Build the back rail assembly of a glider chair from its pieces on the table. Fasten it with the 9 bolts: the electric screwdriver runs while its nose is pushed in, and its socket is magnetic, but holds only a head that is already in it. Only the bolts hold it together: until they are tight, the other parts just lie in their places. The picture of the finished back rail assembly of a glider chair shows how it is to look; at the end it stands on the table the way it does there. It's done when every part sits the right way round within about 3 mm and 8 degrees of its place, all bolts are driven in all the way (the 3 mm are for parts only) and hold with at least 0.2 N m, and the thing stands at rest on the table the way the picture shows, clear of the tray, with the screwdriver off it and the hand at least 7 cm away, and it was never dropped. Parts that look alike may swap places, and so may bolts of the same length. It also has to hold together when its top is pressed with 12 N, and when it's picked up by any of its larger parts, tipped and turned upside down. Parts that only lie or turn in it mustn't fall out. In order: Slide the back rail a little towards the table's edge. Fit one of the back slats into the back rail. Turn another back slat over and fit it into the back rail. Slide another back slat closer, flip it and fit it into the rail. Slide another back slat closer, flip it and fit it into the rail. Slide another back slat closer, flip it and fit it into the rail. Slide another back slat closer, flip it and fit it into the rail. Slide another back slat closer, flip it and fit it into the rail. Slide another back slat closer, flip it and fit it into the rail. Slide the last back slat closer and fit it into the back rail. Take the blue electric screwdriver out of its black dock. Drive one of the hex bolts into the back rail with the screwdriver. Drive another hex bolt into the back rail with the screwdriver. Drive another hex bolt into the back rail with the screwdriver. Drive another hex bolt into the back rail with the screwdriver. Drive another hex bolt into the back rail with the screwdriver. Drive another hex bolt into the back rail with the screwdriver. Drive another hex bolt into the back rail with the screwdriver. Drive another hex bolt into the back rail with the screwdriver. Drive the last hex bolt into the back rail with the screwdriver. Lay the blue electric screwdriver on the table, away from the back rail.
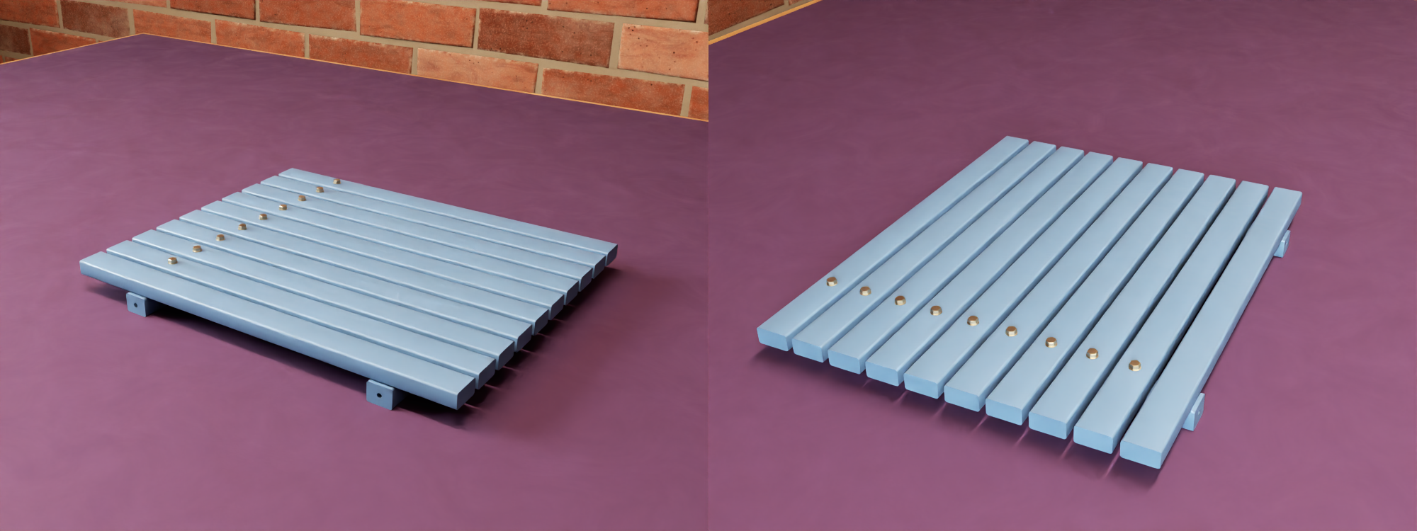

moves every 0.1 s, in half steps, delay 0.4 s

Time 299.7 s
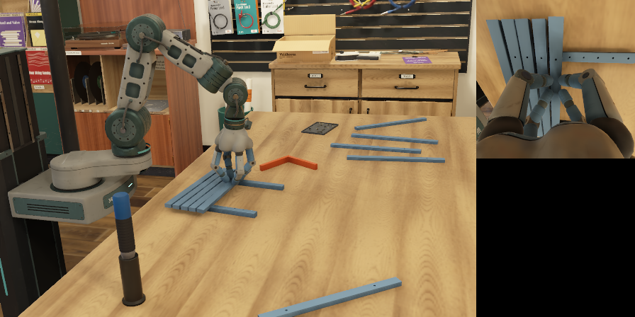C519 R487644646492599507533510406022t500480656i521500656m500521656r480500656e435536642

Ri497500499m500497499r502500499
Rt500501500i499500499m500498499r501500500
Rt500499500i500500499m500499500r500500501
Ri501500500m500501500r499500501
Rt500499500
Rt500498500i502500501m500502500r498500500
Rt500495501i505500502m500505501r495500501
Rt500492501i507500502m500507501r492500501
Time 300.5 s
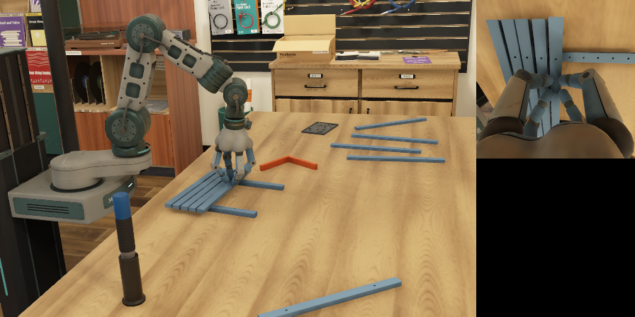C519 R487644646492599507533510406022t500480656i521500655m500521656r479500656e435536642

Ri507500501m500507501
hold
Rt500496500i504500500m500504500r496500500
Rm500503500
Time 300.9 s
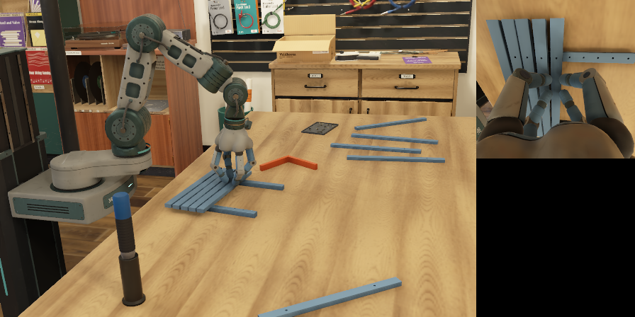C519 R487644646492599507533510406028t500476657i524500657m500524657r477500657e435536642

R500498500t500497500i503500500m500503500r497500500
R500496500
R500494500t500498500i502500500m500502500r497500500
R500488500i502500500r498500500
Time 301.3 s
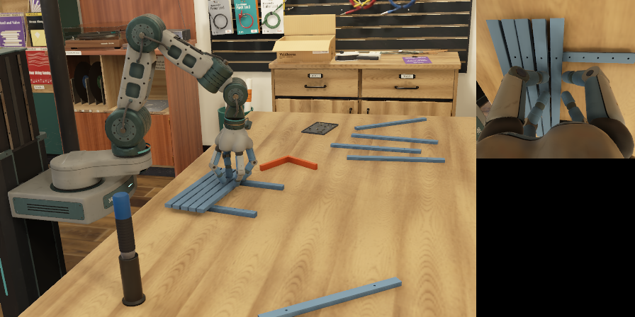C519 R487644646492599507533510406041t500470657i530500657m500530657r470500657e435536642

R498484501t500498500i502500500m500502500r498500500
R497478499499500498500
R497476499496500498500t500498500i503500500m500503500r498500500
R495470499495500496500i502500500r498500500
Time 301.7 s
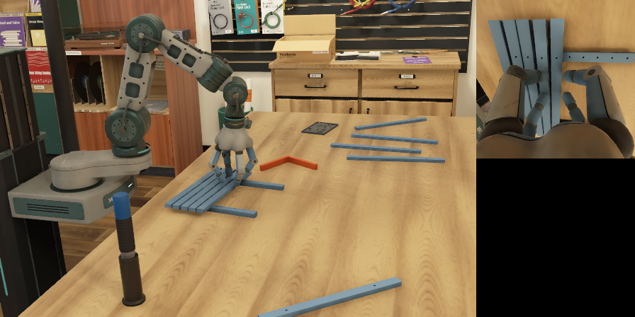C519 R487643646492599507533510406046t500467657i532500657m500532657r467500657e434536642

R493462500494500494500t500497500i503500500m500503500r497500500
R493458500494500494500
R494458501494500494500t500497500i503500500m500503500r497500500
R496464500494500494500i502500500m500502500
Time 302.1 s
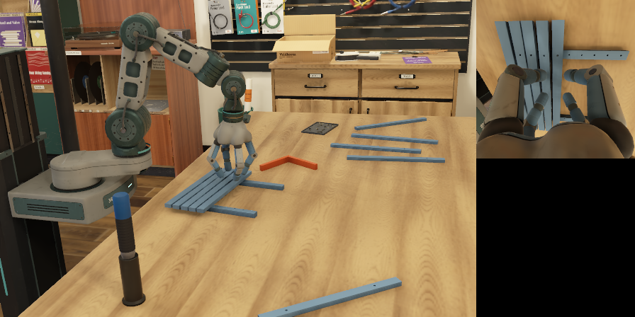C519 R487638645494600506533508406051t500465657i535500657m500535657r466500657e431535643

R493470500495500496500t500499500
R495482499496500498500
hold
hold
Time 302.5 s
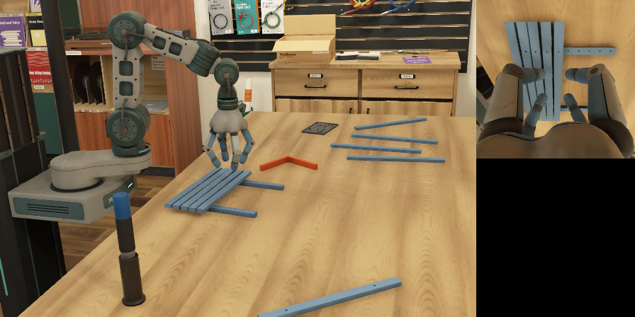C519 R485630645498600502533502406057t500462657i538500657m500538657r463500657e422533644

hold
hold
hold
hold
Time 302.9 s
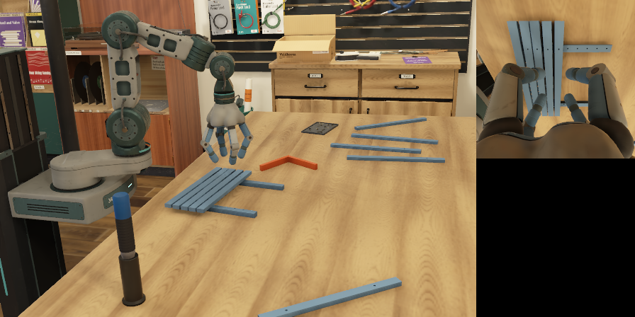C519 R484627645500600500533500406058t500461657i538500657m500538657r462500657e418533645

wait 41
R502498496500502500500t500499500i501500500m500501500r499500500
R505498485496506498500
R508498470494514497500t500496500i504500500m500504500r496500500
R511500456491522493500
R515500443489528490500t500493500i507500500m500507500r493500500
R519498426486534487500t500495500
R521496413485540486500t500493500i508500500m500508500r492500500
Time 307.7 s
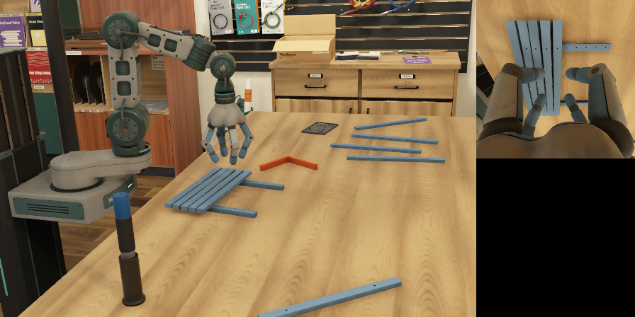C519 R485626644501600499532499405059t500461657i539500658m500539657r461500657e418533645

R524496407484544481500t500495500i506500500m500506500r494500500
R524496402485546479500t500493500i508500500m500508500r492500500
R526496401484544477500t500494500i507500500m500507500r493500500
R526496401486544476500t500493500i507500500m500507500r493500500
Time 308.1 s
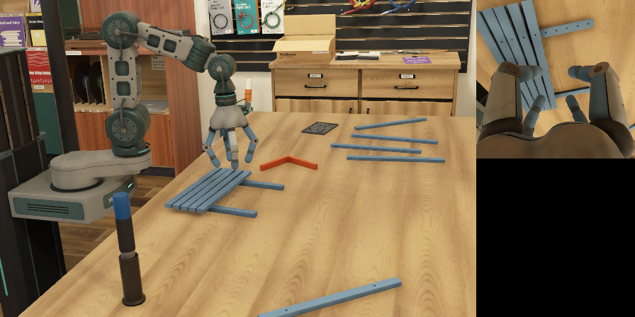C519 R488626632506599491512490401071t500454657i545500658m500545658r455500658e419533644

R527496403487544473500t500493500i507500500m500507500r493500500
R526496401488544472500t500493500i507500500m500507500r493500500
R527496400489542469500t500493500i508500500m500508500r492500500
R528496402491542468500t500493500i507500500m500507500r493500500
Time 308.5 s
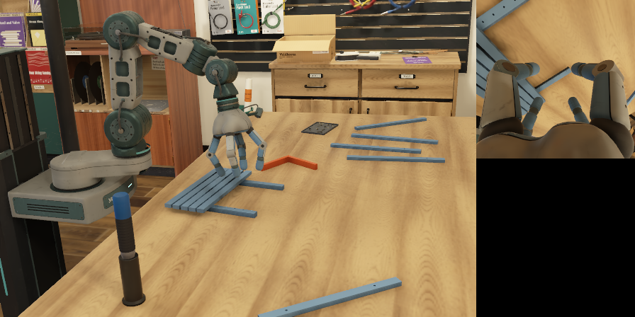C519 R494626611515596477478481404086t500447657i553500658m500553658r447500658e421533642

R527498403490540467500t500492500i508500500m500508500r492500500
R528498402491540466500t500493500i507500500m500507500r493500500
R528496402493538465500t500493500i509500500m500509500r491500500
R528496402494536462500t500493500i508500500m500508500r492500500
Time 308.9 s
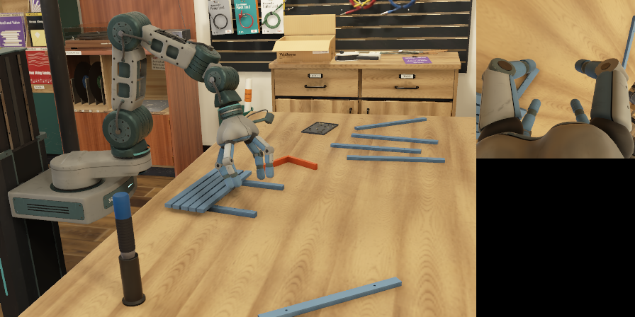C519 R500625590523590464446481418102t500439657i560500658m500560658r440500658e425534638

R529496402496536461500t500492500i509500500m500509500r491500500
R528498402497534460500t500493500i507500500m500507500r493500500
R528498402496532458500t500493500i508500500m500508500r492500500
R527498403495532456500t500493500i508500500m500508500r492500500
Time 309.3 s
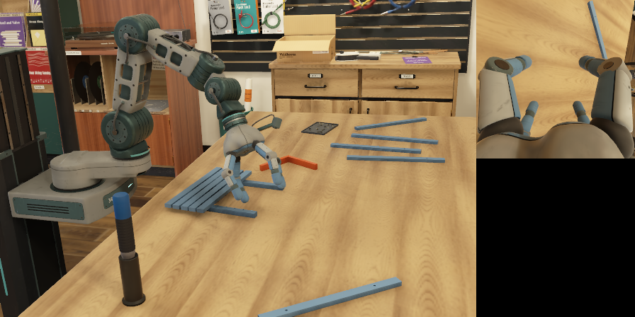C519 R506624569531582451421493439120t500430657i569500658m500569658r431500658e431535631

R525496404497530455500t500492500i508500500m500508500r492500500
R526498401500528456500t500493500i508500500m500508500r492500500
R527500403500526456500t500493500i507500500m500507500r493500500
R529502407498522457500t500494500i507500500m500507500r493500500
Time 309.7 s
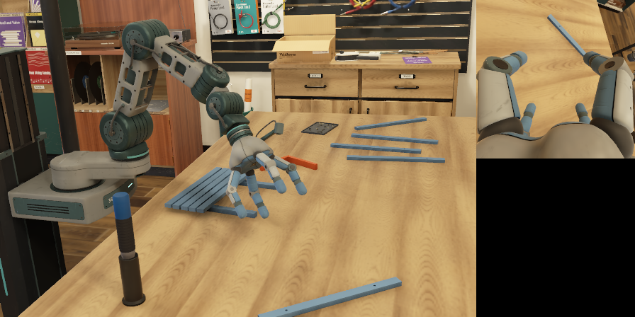C519 R512623548538570440410516460138t500421658i578500658m500578658r422500658e438538622

R533502418498516464500
R532504428497510471500t500497500i503500500m500503500r497500500
R535508438494506478500
R533512441493504483500
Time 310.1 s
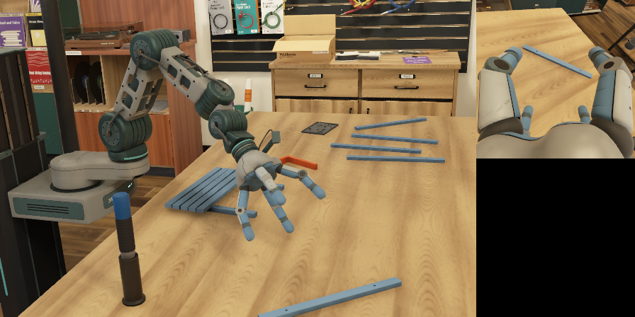C519 R517623527544557431412544480157t500412658i588500658m500588658r412500658e444544611

R536514447491502489500
R532514449490500492500
R532512456491498493500
R527510463494498494500
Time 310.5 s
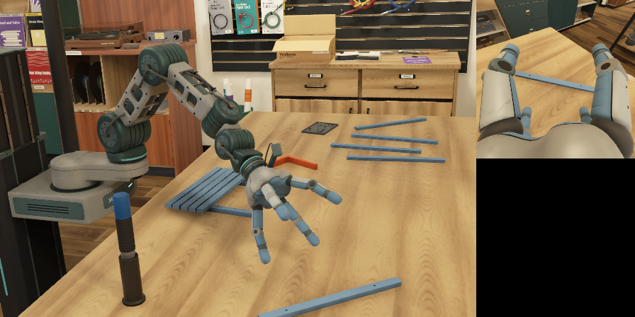C519 R524623511548546425422561487160t500407657i593500658m500593658r407500658e450552601

R522508473495498496500
R517508481496500498500
R513506486496500498500
R509504488
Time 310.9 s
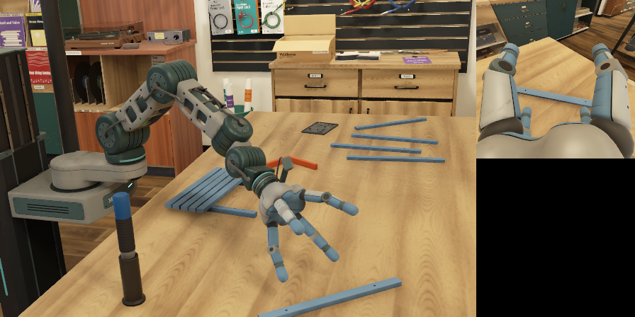C519 R531626500550538422426565484160t500406657i593500658m500593658r407500658e455562593

R505502493
R502500496
R502500499
hold
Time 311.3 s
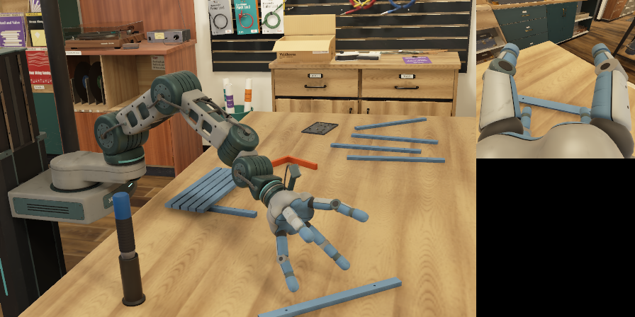C519 R534627495551535421427566482160t500406657i593500658m500593658r407500658e457567590

R500500500
hold
hold
hold
hold
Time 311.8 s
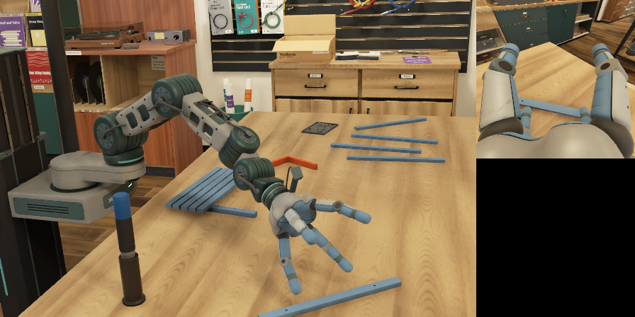C519 R535628494551535421427566482160t500406657i593500658m500593658r407500658e458568589

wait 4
R502502496
R508504486
R515506470
R521508457
R524510454
R526512453
R522512459
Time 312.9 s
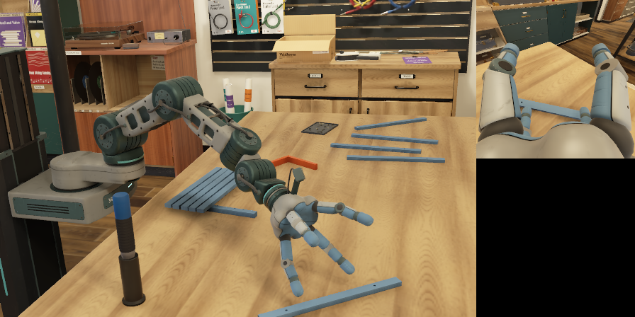C519 R536628492551535421427566482160t500406657i593500658m500593658r407500658e458570588

R516514472
R510514485
R506514494
R502516496
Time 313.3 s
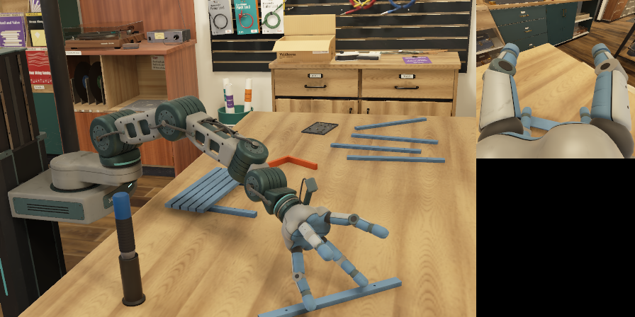C519 R541631482551535421427566482160t500406657i593500658m500593658r407500658e460581581

R501518497
R498516501
R492510507
R485502514504500502500
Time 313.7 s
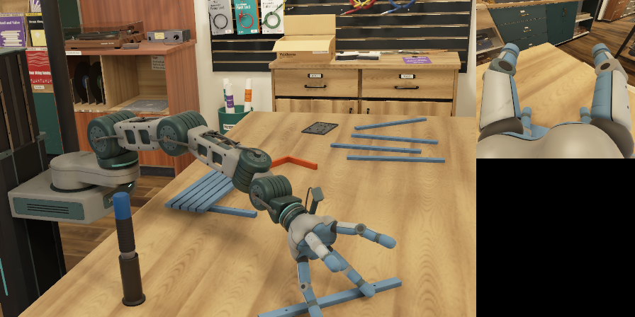C519 R543634479551535421427566482160t500406657i593500658m500593658r407500658e460589578

R479502519505500504500
R475502521505500504500m500501499r499500499
R472504528507500505500
R465508532509502507500r493500497
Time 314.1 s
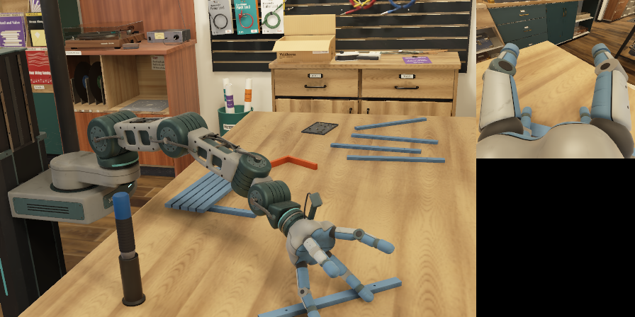C519 R542636480551535421427566482160t500406657i593500658m500592658r408500658e460590578

R459508538510500508500r490500496
R452508544512500509500r488500496
R441508550514500512500r487500495
R440508556514500512500r487500495
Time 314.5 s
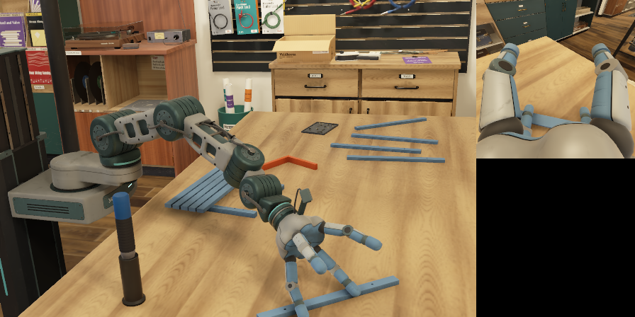C519 R537636485550539423426566485160t500406657i593500658m500593657r414500660e459580580

R438512560515500514500m500501500r487500494
R439512559516500511500r487500494
R442512555516500511500
R449510548513500511500r488500494
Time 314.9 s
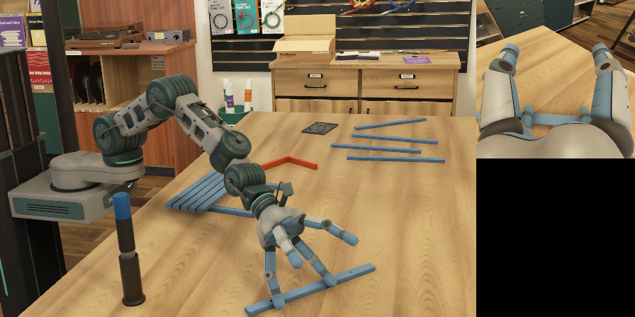C519 R526636494547547425423563491160t500406657i593500658m500593657r412500660e455568585

R454508541512500512500
R462508534510500508500
R470508527507498508500r494500498
R478506522506498506500r495500498
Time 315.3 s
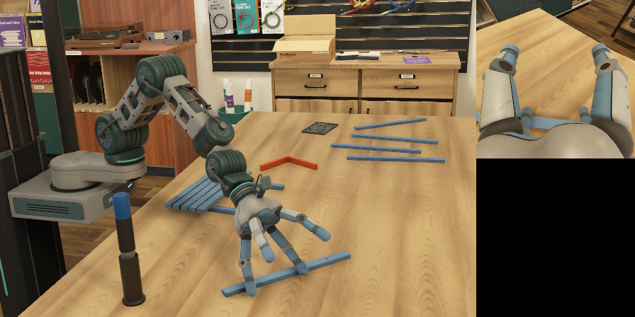C519 R514637505544556430419559497160t500406657i593500658m500592658r405500657e449556592

R483506515506498506500r496500499
R487508510r497500499
R490506506502500503500r498500499
R495504503r499500499
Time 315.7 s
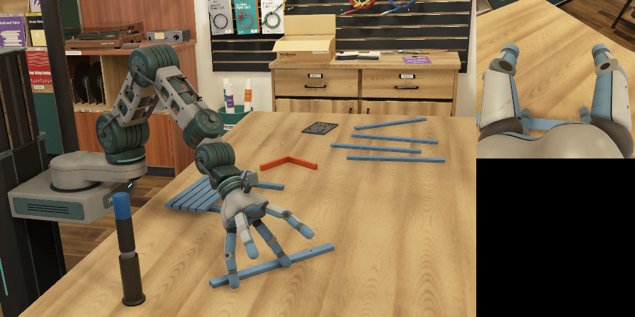C519 R507638511541562433417556501160t500406657i593500658m500593658r403500656e445551596

R500500496m500502499r499500499
R504492491m500503499r499500499
R506484490r500500499
R506476494m500501500r503500501
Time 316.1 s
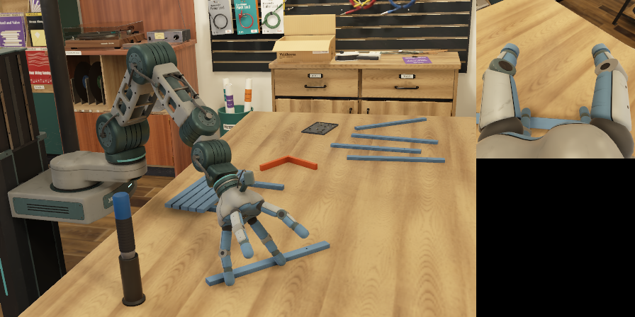C519 R505638513540564435417555502160t500406657i593500658m500592658r403500657e443549597

R502472499m500499501r504500502
R499474503500498504500t500502501i497500501m500495502r507500503
R500486504501494509500t500506502i491500503m500489503r512500504
R501498506501486518500t500513504i480500506m500480506r521500506
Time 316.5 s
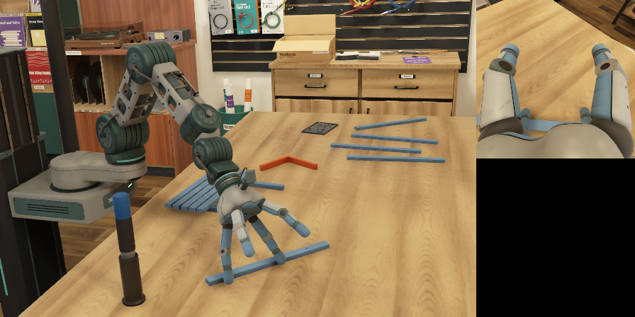C519 R505636512540564435416554502160t500406657i593500658m500595657r403500656e443549597

R500502512503480526500t500522505i466500506m500466506r535500506
R500502516503474533500t500521504i468500504m500468504r532500504
R502504520504466539500t500522502i466500500m500465500r534500500
R501506522507460544500t500510500i484500499m500484499r515500499
